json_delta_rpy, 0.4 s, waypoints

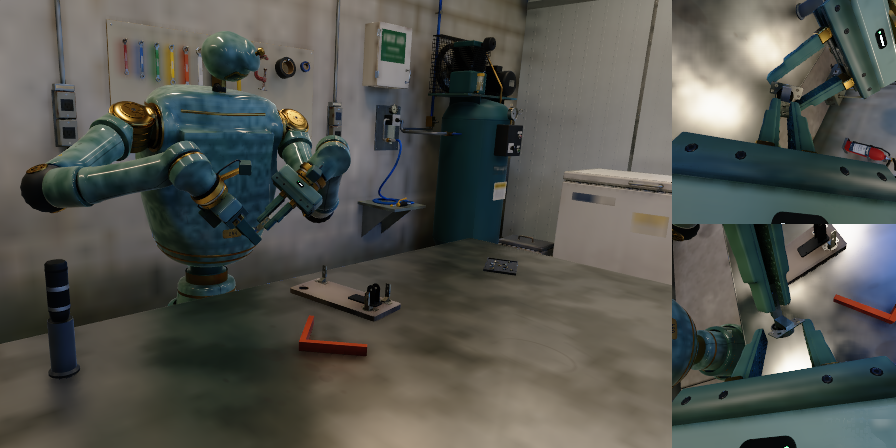R 467 -141 197, -6 69 -72, 98 -10 -18, 44. L 473 -103 220, -21 -71 -68, -70 -38 61, 10. Base. Camera 1355 -698 447, -72 66 -21, 66 75 4

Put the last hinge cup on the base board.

{"right": {"position": {"x": 2.3, "y": -20.4, "z": 22.1}}, "left": {"position": {"x": -2.1, "y": 4.0, "z": -3.1}, "rotation": {"roll": 1.5, "pitch": 2.1, "yaw": 2.5}, "grip": 0.00}}
